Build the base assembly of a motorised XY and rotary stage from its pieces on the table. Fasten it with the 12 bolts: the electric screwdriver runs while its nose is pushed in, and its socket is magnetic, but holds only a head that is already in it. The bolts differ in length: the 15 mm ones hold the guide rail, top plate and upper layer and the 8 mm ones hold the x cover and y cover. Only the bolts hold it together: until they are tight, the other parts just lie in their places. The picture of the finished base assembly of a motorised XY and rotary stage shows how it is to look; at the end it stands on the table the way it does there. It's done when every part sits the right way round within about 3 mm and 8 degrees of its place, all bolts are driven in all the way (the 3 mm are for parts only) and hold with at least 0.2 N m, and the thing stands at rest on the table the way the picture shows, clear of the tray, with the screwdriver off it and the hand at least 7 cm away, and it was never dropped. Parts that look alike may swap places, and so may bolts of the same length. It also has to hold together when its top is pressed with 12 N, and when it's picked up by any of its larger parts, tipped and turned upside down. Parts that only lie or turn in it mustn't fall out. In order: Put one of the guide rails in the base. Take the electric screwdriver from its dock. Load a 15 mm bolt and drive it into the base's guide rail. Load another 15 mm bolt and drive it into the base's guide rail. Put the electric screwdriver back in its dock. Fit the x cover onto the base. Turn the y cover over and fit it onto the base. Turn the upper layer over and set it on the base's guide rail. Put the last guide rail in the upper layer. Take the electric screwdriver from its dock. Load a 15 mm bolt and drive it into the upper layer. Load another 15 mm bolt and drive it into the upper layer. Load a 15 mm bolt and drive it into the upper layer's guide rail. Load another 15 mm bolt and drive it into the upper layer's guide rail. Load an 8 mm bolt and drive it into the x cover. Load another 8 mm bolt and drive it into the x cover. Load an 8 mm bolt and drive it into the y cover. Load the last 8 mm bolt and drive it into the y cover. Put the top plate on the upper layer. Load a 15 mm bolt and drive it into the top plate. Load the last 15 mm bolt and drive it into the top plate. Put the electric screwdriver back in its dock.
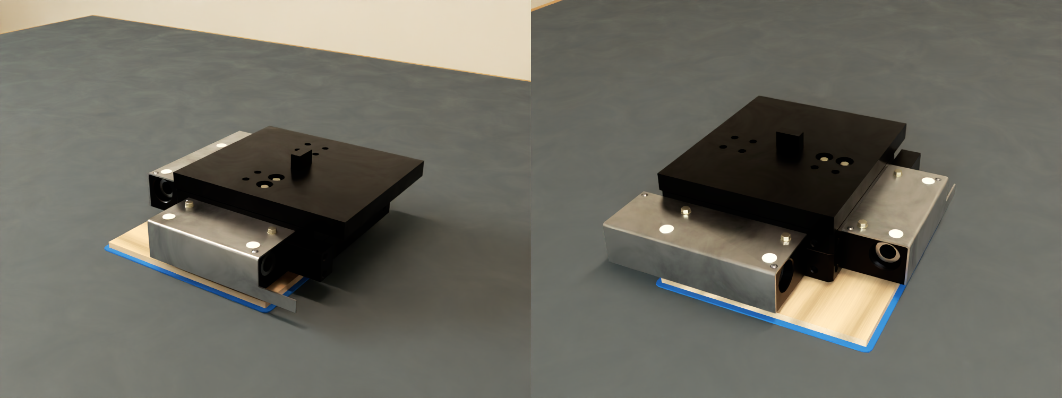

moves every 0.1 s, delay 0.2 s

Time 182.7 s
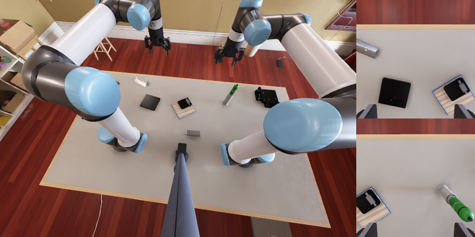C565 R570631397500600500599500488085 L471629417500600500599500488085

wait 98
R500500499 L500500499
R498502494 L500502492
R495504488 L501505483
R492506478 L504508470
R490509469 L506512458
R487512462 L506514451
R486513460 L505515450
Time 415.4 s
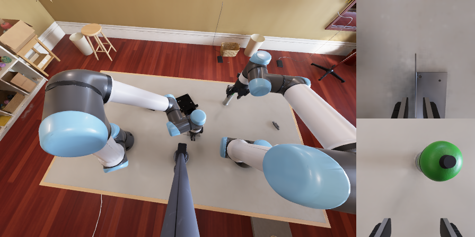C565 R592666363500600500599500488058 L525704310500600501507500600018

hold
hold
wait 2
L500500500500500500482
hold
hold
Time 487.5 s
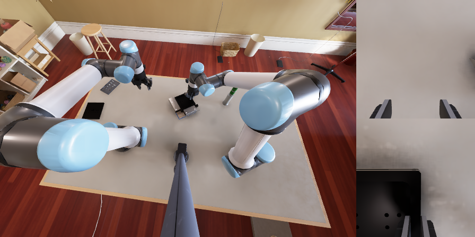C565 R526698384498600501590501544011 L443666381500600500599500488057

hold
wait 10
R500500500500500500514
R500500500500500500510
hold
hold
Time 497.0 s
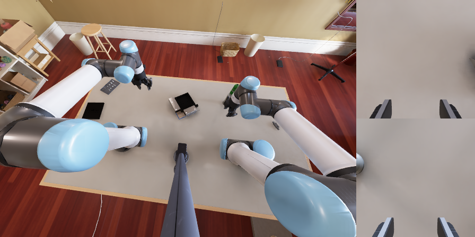C565 R586684344499600501505502400052 L443666381500600500599500488057

R531501487499528499500
R533500491499527500500
R535499494500527500500
R535498496500528499500
R535499498499528499500
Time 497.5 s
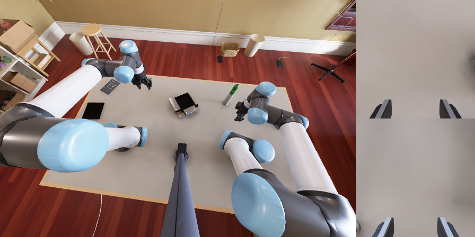C565 R603684336499600501455501411052 L443666381500600500599500488057

R536499499499527499500
R535500498499527500500
R536500498500528500500
R536500498500527499500
R535500497499527499500
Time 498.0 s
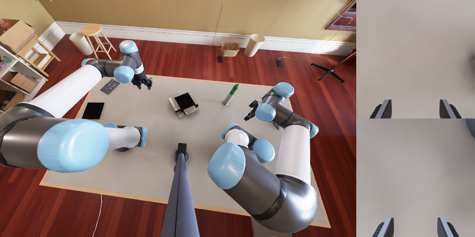C565 R622684335499600501416500446052 L443666381500600500599500488057

R535500497499528499500
R535500498500527499500
R536500498500527499500
R536500497500527499500
R536500497500527499500
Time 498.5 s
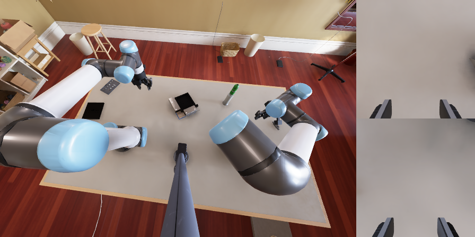C565 R642684333500600501400500496052 L443666381500600500599500488057

R535501498500527499500
R535501498499528500500
R535500498499528500500
R534500498500527499500
R534500498500527499500
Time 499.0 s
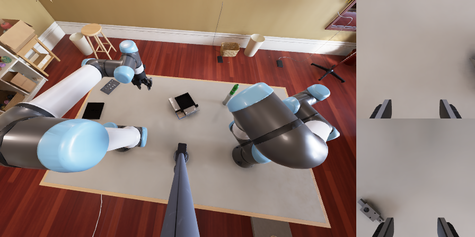C565 R661684332500600500411499546052 L443666381500600500599500488057

R534500498500526499500
R534500499500526499500
R528500499500521499500
R519501499500514499500
R511501499500508499500
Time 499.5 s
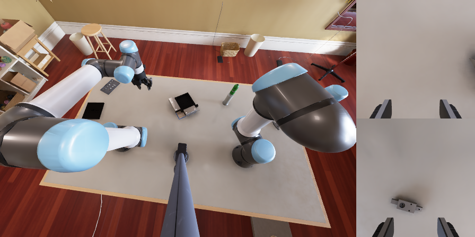C565 R680684331500600500446500584052 L443666381500600500599500488057

hold
hold
R500499501500500500500
hold
R500500500
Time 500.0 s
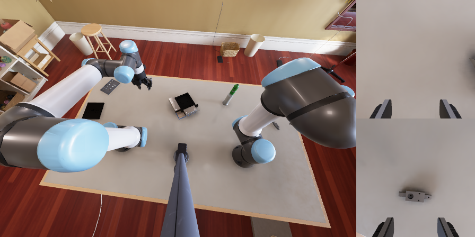C565 R686685331500600500458500591052 L443666381500600500599500488057

hold
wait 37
R500503500
R500508500
R500516500
R501524499
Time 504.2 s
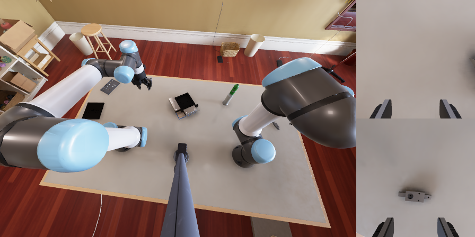C565 R686685331500600500458500591052 L443666381500600500599500488057

R500530498
R500530498
R500527499
R500523499
R500518500
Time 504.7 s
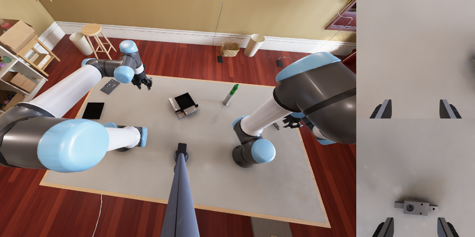C565 R686699330500600500458500591052 L443666381500600500599500488057

R500515500
R499512500
R499508500
R500504500
hold
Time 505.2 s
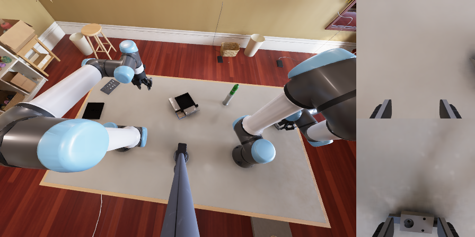C565 R686708330500600500458500591053 L443666381500600500599500488057

hold
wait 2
R500500500500500500460
R500500500500500500460
R500500500500500500460
R500502500500500500490
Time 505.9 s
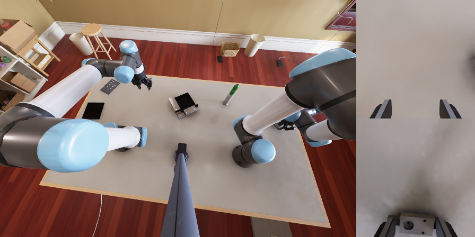C565 R686708330500600500458500591041 L443666381500600500599500488057

R500501500500500500490
R500501500500500500490
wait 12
R500499500
R500496500
R500490500
R499482500
R499474500
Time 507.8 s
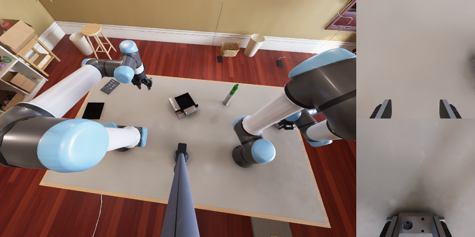C565 R686708330500600500458500591039 L443666381500600500599500488057

R499467500
R499463500
R500464500
R500473500
R500484500
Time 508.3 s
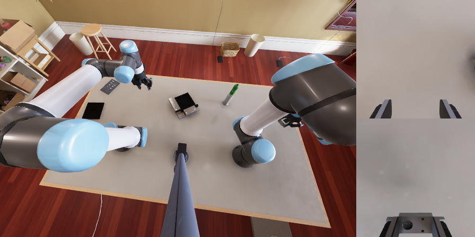C565 R685693330501600500458500591039 L443666381500600500599500488057

R501493500
R500498500
hold
hold
hold
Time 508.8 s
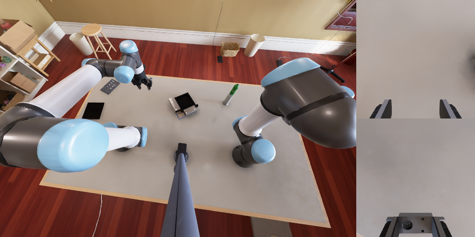C565 R685685330500600500458500591039 L443666381500600500599500488057

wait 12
R500499501500499500500
R495497502500496500500
R488493503500491500500
R480488505500483499500
R472485507500477500500
R468484507500474501500
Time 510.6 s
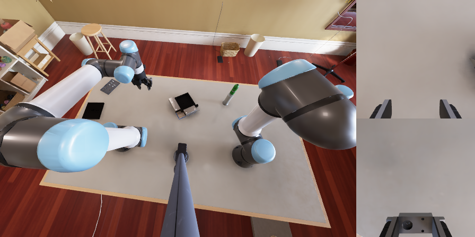C565 R683683331500600500452500588039 L443666381500600500599500488057

R467483507500473501500
R466482507500472501500
R465482508500473501500
R466481509500472501500
R467481508500472501500
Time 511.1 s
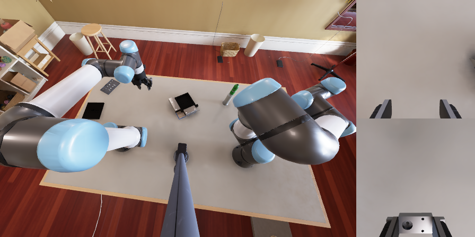C565 R666675334501600500417501555039 L443666381500600500599500488057

R467482508500472501500
R467484508500472501500
R466487508500472501500
R465490508500472501500
R466495508500473501500
